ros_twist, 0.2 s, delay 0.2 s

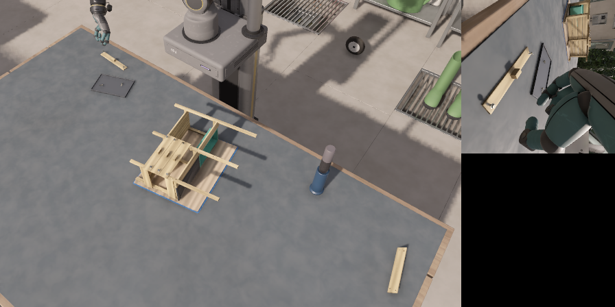R 273 -379 64, 57 -12 -82, 22 98 0, 11, tips 14 23 90, 14 56 92, 5 37 63. Base. Camera 1034 855 1138, -48 -35 -81, -60 80 1

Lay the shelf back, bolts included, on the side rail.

twist: {linear: {x: 0.031, y: 0.042, z: 0.038}, angular: {x: 0.10, y: 0.62, z: 0.17}}
gripper: {position: 0.016}
thumb: {thumb_x: 0.002, thumb_y: -0.008, thumb_z: -0.004}
index: {index_x: 0.000, index_y: 0.000, index_z: 0.000}
middle: {middle_x: 0.000, middle_y: 0.000, middle_z: 0.000}
cmd_vel: {linear: {x: 0.000, y: 0.000}, angular: {z: 0.00}}
